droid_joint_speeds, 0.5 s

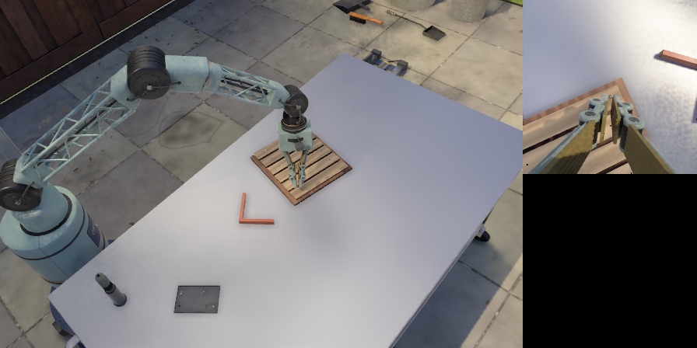R joints 8 54 70 -17 61 107, 959 -220 74, -9 -24 -97, -96 29 1, 6. Torso joints 10. Base. Camera 623 -1182 1404, 13 61 -78, 94 -33 -10

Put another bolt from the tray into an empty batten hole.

[-0.04, 0.07, -0.10, -0.05, 0.05, 0.07, 1.00, 0.000, 0.000, 0.000, 0.000]
